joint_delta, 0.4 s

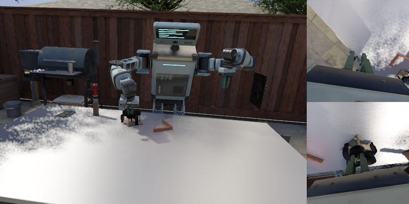R joints 112 34 -99 64 -75 100 30, 538 -287 94, -44 1 -90, 1 -100 -1, 13. L joints 130 67 -86 118 102 -102 84, 423 323 271, 0 0 -100, 52 -86 0, 22. Torso joints 402. Base. Camera 1757 -139 522, -96 0 -28, -2 100 5

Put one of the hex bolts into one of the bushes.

R498500500499499498499514
